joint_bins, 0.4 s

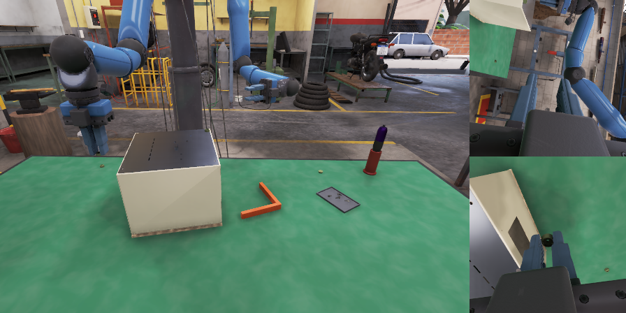R joints 32 33 68 0 -101 -3, 541 -508 223, -1 0 -100, -49 -87 0, 15. L joints 8 0 85 89 -98 -5, 429 42 278, 0 -100 -1, 0 -1 100, 28. Torso joints 802. Base. Camera 1193 -514 492, -75 48 -46, 54 84 1

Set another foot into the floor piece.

107 165 84 129 135 135 31 128 128 128 128 128 128 75 128 128 128 128
